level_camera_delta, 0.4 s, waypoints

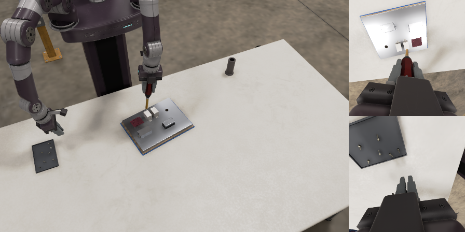R -493 1123 769, 20 97 11, -31 -4 95, 9. L -98 987 905, -12 99 -3, -97 -13 -20, 30. Base. Camera 1193, 1 79 61, 100 -2 0

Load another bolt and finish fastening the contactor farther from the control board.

R423508436487505527501 L533527481505507487470 B500500500
